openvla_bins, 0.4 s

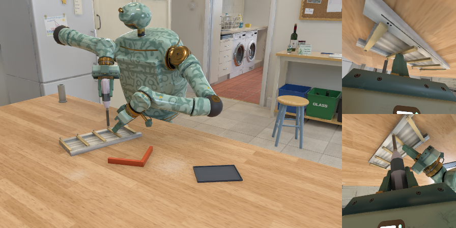R -276 -85 1265, 3 98 -20, 100 -2 7, 33. L -236 65 1271, -62 61 49, -38 31 -87, 0. Base. Camera 1286, 1 -94 -33

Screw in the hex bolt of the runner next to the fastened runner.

126 130 126 128 128 128 54 128 128 128 128 128 128 0 128 128 128
